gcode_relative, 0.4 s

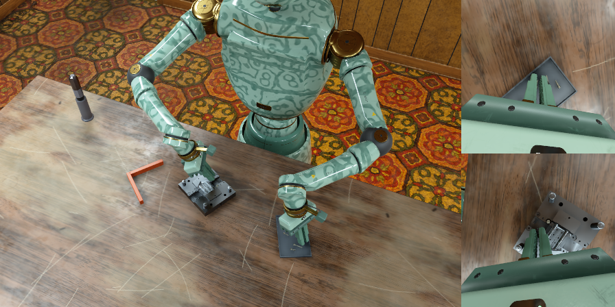R 505 -51 45, -14 44 -89, 95 32 1, 6. L 594 304 20, 15 30 -94, 90 -44 0, 7. Base. Camera 1304 407 1279, -57 -27 -77, -41 91 -2

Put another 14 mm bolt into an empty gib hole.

T1 G91 G1 X0.4 Y-0.1 Z-2.2 A0.0 B0.0 C0.0 S0.1
T2 G91 G1 X-0.4 Y-0.5 Z-2.1 A0.0 B0.0 C0.0 S8.7
